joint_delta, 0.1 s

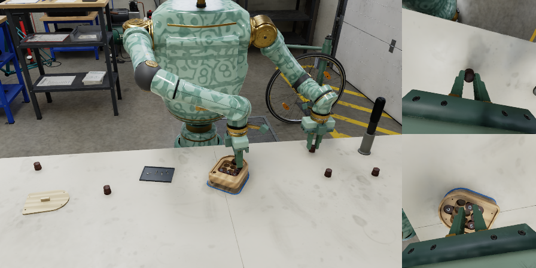R joints 92 -3 -106 74 -115 81 -35, 467 88 76, 0 9 -100, 100 0 0, 18. L joints 0 41 10 118 97 -137 64, 345 411 38, 0 0 -100, 1 100 0, 20. Torso joints 293. Camera 1355 -145 756, -84 10 -53, 11 99 0

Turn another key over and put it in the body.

R468579564578500410524500 L512538501508575497535494 T499
